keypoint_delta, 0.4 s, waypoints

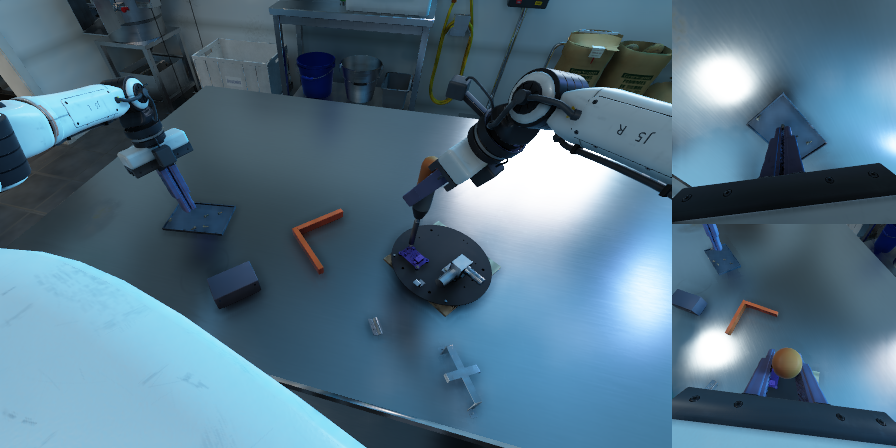R 154 393 439, -33 87 36, 74 0 67, 34. L -356 523 540, 15 98 -13, 64 0 77, 3. Base. Head 33 47. Camera 1322, 0 74 68, 100 0 0

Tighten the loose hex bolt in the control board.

R502509500524501524473500478 L499500500505500504499500497 B500500500 E499500
